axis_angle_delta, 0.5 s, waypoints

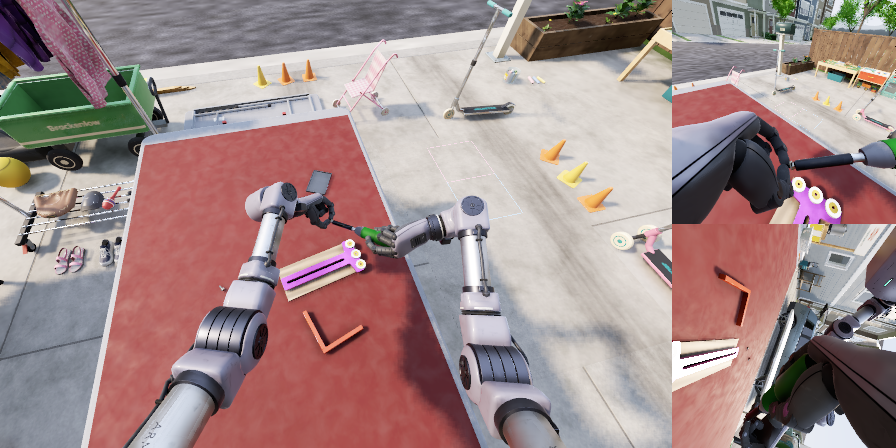R 588 -102 990, 50 77 -39, -84 55 2, 23, tips 15 26 124, 22 65 125, 5 64 125, -12 43 56, -28 40 51. L 671 16 932, -26 -58 -77, -95 30 9, 0, tips 15 -39 108, 21 -51 109, 5 -45 63, -12 -42 56, -28 -41 51. Base. Head 0 58. Camera 229 0 1627, 53 0 -85, 0 -100 0

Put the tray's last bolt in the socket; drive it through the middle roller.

right position: 0.1 0.1 0.3; rotation: -0.09 0.68 -0.73 0.5; gripper: 0.9; thumb: 0.3 3.0 -1.1; index: -0.1 -1.6 -0.5; middle: 0.0 -1.5 -0.6; ring: 0.0 0.0 0.0; little: 0.0 -0.1 0.1
left position: 0.0 0.0 0.0; gripper: 0.0; thumb: 0.3 -0.8 -0.3; index: -0.1 1.0 -0.7; middle: 0.0 0.0 0.2; ring: 0.0 0.0 0.1; little: 0.0 0.0 0.0
base: 0.0 0.0 0.0
head: 0.2 0.0
